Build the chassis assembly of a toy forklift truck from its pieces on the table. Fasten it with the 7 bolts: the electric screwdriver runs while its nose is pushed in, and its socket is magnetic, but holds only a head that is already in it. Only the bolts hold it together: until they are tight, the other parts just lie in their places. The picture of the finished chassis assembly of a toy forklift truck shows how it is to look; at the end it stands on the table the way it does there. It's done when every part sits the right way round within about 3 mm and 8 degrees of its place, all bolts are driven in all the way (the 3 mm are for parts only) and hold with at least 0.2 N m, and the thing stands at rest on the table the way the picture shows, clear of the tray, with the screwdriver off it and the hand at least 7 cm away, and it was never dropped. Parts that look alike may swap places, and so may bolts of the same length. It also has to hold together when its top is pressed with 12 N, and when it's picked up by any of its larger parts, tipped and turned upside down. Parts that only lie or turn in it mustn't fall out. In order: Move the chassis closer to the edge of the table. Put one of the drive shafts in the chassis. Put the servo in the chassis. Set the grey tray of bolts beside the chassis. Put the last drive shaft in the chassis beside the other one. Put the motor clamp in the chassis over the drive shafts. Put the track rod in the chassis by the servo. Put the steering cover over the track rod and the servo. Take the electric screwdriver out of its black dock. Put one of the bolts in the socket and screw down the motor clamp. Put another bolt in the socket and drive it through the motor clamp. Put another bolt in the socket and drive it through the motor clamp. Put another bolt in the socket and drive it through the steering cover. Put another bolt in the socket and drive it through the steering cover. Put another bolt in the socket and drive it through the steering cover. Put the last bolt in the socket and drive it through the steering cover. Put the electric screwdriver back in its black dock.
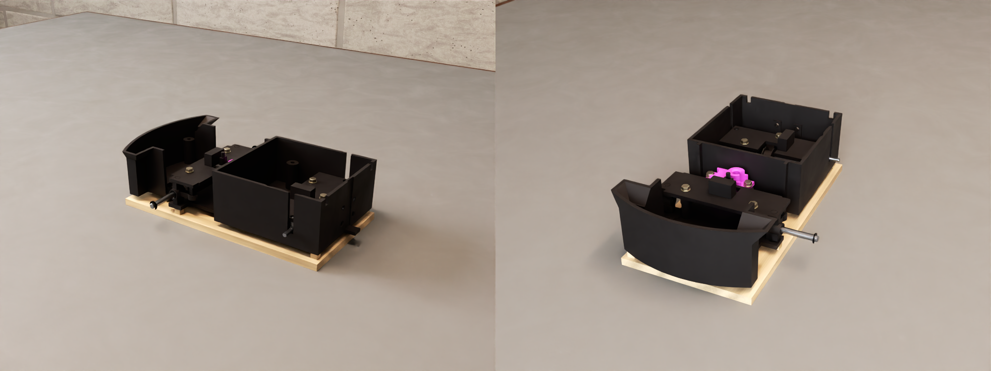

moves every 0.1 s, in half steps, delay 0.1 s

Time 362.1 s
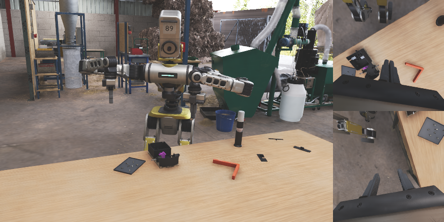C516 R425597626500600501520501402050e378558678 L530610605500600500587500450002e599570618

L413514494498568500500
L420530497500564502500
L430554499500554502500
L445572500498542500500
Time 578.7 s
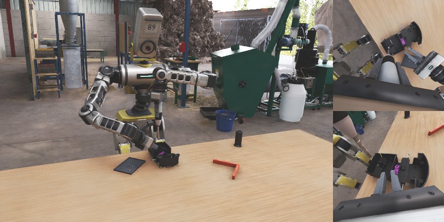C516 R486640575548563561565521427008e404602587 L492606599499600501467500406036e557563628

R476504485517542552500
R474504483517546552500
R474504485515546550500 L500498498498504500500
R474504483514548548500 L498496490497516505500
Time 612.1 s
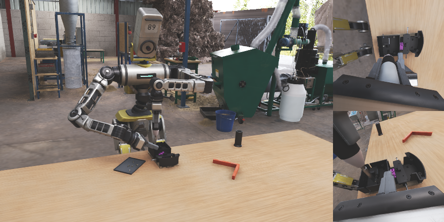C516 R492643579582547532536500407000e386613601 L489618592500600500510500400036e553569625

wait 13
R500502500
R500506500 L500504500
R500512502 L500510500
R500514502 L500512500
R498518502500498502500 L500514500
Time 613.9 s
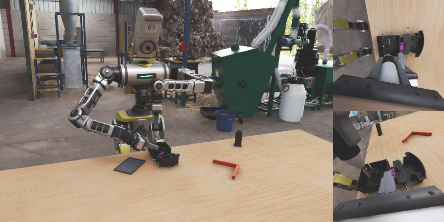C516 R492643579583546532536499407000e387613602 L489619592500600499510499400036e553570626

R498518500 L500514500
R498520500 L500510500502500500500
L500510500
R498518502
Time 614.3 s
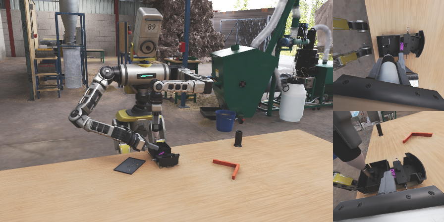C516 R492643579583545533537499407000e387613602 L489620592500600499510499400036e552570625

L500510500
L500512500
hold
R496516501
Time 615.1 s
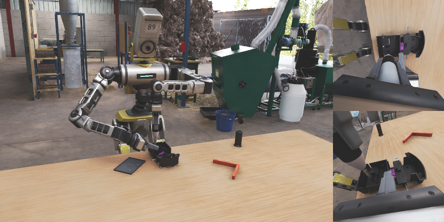C516 R492643579583545533537499407000e387613601 L489620592501600499510499400036e552570625

hold
L502512500
hold
L500514500
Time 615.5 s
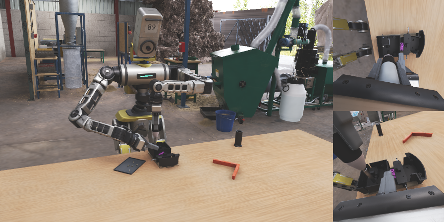C516 R492643579583545533537499407000e387613602 L489621592500600500510500400036e552571625

L500512500
R496516501
hold
R498518500
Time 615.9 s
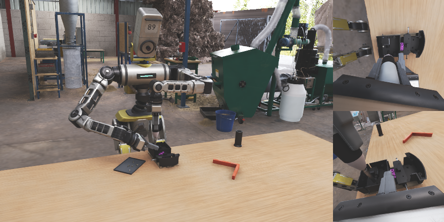C516 R492643579583545533537499407000e387613602 L489621592501600500510500400036e552571625

hold
hold
hold
L500512500
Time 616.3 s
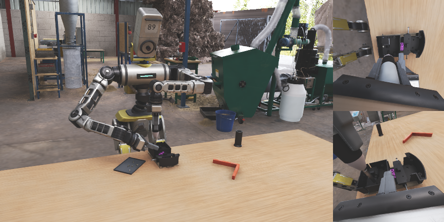C516 R492643579583545533537499407000e387613601 L489621592501600500510499400036e552571625

hold
hold
hold
hold
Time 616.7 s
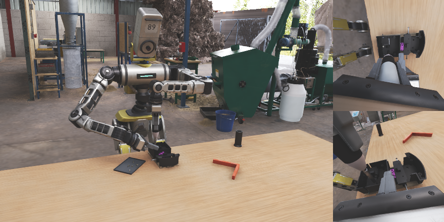C516 R492643579583545533537499407000e387613601 L489621592501600500510499400036e552571625

hold
hold
L502512500
hold
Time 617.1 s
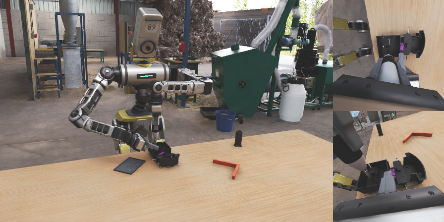C516 R492643579583545533537499407000e387613601 L489621592500600500510500401036e552571625

hold
L500512500
hold
hold
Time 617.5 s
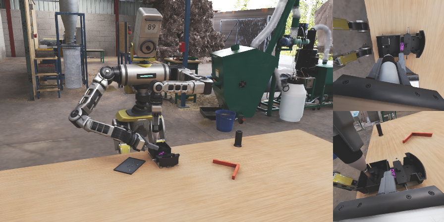C516 R492643579583545533537499407000e387613601 L489621592501600500510500400036e552571625

hold
hold
Le502494502
hold
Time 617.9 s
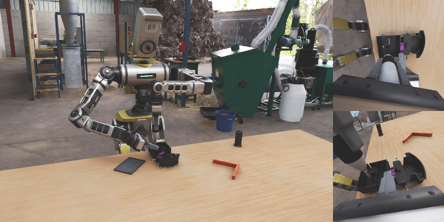C516 R492643579583545533537500407000e387613602 L489621592500600500510500400036e552570625

hold
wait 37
L500506500
L500492500
L498476500
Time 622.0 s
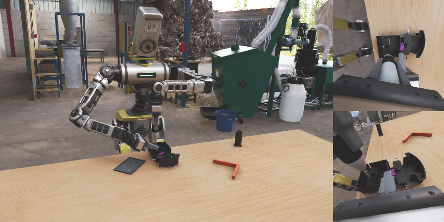C516 R492643579583545533537500407000e387613602 L489620592500600500510500400036e552569625

L498460500
L500444500
L502442498500504502500
R494512501 L505450495499516504500
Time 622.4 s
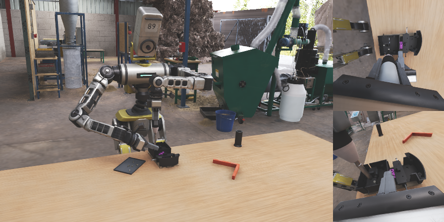C516 R492643579583545533537500407000e387613602 L488610592500600500508500400036e552564625

R485498499 L512468489494538509500
R476486493491498508514 L516484486491558514500
R471482488474490512509 L516490486489564517500
R466492487459480517500 L514488487485566515500
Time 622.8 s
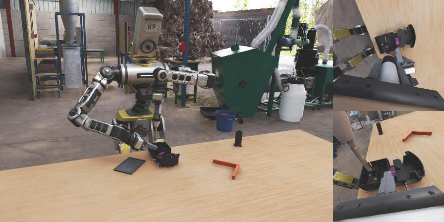C516 R489641578581550532538496408014e384609600 L491605590491600497477495403036e558564628

R464502485452472523500 L516488486483566514500
R466506483450468525500 L516488486480566512500
R468506482451464527500 L516488486478566513500
R466506483453462528500 L516488486476564511500
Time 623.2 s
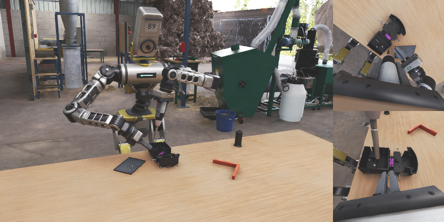C516 R480642574561576524563471428008e383602595 L495603586475596491431475432036e565567633

R464504483457460528500 L516488486473564510500
R464504483461458529500 L516488486471562510500
R466504485464454532500 L514488489471556508500
R468504484466452532500 L512490491475548507500
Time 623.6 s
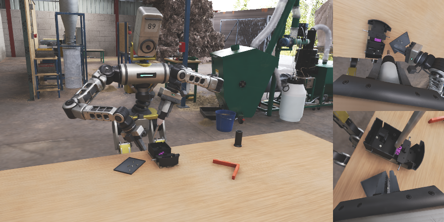C516 R473643571540591515585470457008e386596590 L498601583463592486413461471036e570571638

R466504483470452533500 L509492494480536504500
R466506483475454534500 L507494494486522503500
R468512484480456533500 L503496497494510501500
R473518487485464528500
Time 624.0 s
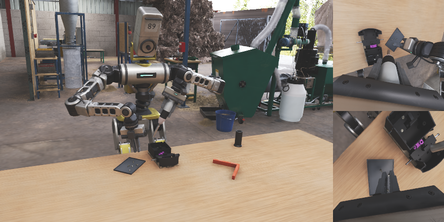C516 R466644567513599503599488496008e391591586 L499599582457589483410456497036e571572641

R484524491492476518500
R491524498496488509500
R496514501
hold
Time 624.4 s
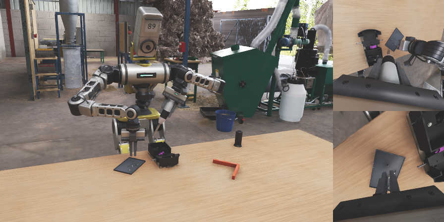C516 R463648565500600498599500513008e393592585 L499599582457589484410456497036e571572640

R500500500500500500500
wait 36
R500502500
R502516500500498502500
R504532499502496502500
R502536500502496502500
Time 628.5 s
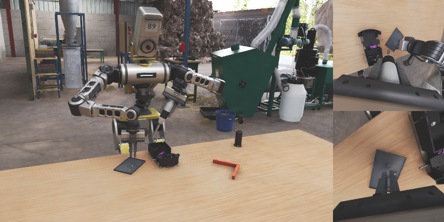C516 R463651565500600499599501514008e394593585 L499599582457589484410456497036e571572640

R500534498502496500500
R502526500
R502520500
R500512500
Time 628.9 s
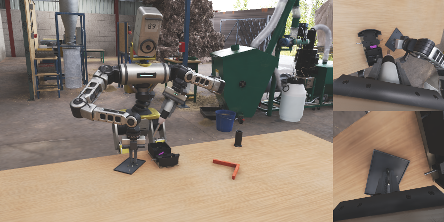C516 R463658565500600500599500516008e395595586 L499599582457589484410456497036e571572640

R498504500500500500492
hold
hold
hold
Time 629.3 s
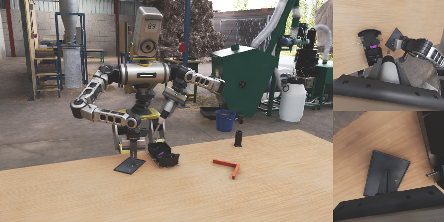C516 R463658565500600500599500516002e395595586 L499599582457589484410456497036e571572640

hold
R500502500
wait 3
Re501490494
hold
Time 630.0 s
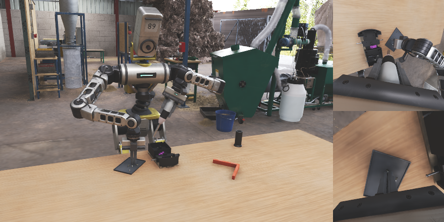C516 R463658565500600500599500516002e395594585 L499599582457589484410456497036e571573640

R500492500
R500474500
R500452498500502500500
R502440500502504498500
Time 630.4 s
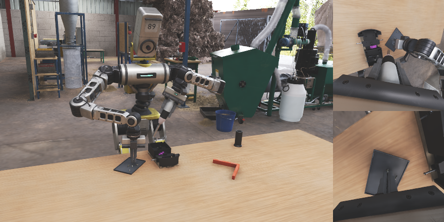C516 R463651565500600500599500515002e394592584 L499599582457589484410456497036e571573640

R500440502504516491500
R501446504510532481500
R501462504517546474500
R503484505522556471500
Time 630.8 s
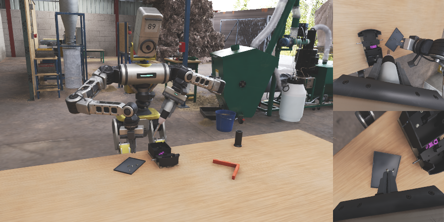C516 R463642566513599506599487493002e388589585 L499599582457589484410456497036e571573640

R504496507526558470500
R501498506531558471500
R501496506535556472500 L491498498
R501496504539554473500 L478498490498500500500
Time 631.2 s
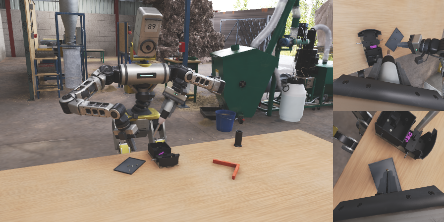C516 R464641567539591517581475447002e378592591 L499599582457589484410456497036e571573640

R501496504544552474500 L460502484
R501496504546550476500 L444508477498500502500
R501502504546546478500 L444518477
R500512502547540480500 L455530481
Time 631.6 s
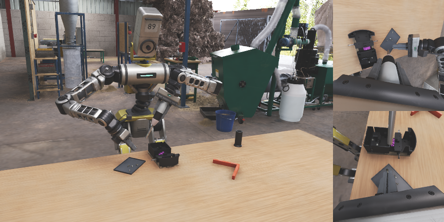C516 R464641568565571527547491412002e372594597 L487603577456588483411455498036e564573634

R500524502536528486500 L468534486
R499536504519514494500 L479530490
R499532504505506497500 L489520496
hold
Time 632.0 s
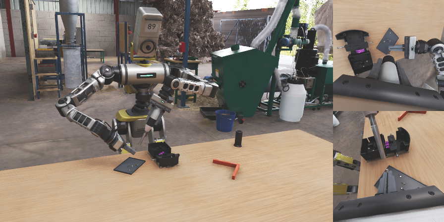C516 R464647568571564529537500407002e372599600 L483609575456588483411455498036e560576631

R500502500 L500500500
hold
hold
hold
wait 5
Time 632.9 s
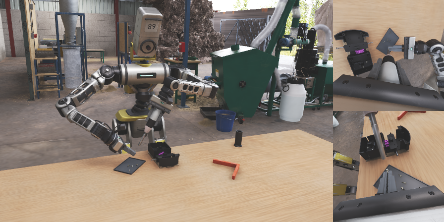C516 R464647568571564528537500407002e372599600 L483609575456588483411455498036e560577631

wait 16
R502496502502500500500
R511482504503500497500
R515472505505500495500
R515472505503500495500
R511478504503500495500
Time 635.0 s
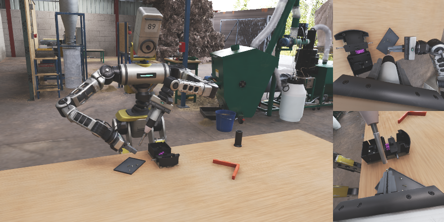C516 R466643569573562530537502407002e372598599 L483609575456588483411455498036e560577631

R504486501
hold
R500500500
hold
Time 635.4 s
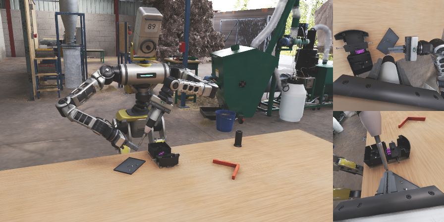C516 R467641569574560531537502407002e372598599 L483609575456588483411455498036e560577631

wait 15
R500498500
R502496502
R502494502
R502494502
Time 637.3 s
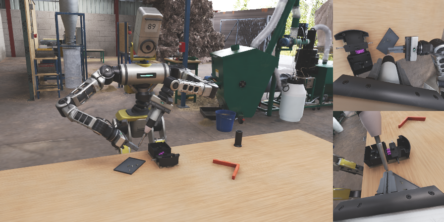C516 R468640570574560531537502407002e372598599 L483609575456588483411455498036e560577631

hold
hold
L500498500507488503500
L500498500513474505500
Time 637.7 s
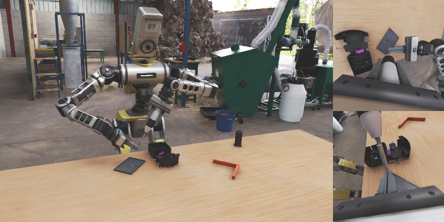C516 R468640570574560531537502407002e372598599 L483609575456588483411455497036e560577631

L500498500516468507500
L500498502516468507500
L500498502516466507500
L500498500518466506500
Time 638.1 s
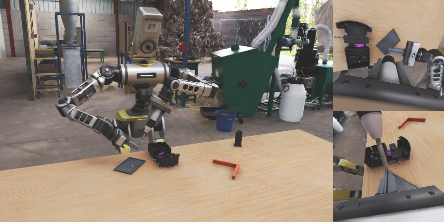C516 R468639570574560531537502407001e372598599 L483609575456588482419453467036e560577631

L500498500518468506500
L500498500516468507500
L500498502516466507500
L500498502516466507500
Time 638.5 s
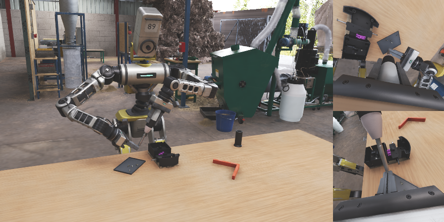C516 R468640570574560531537502407002e372598599 L483609575456588483430455444036e560577631

L500498500516466507500
L502496500518466506500
L502496500518466506500
L500498500516468507500
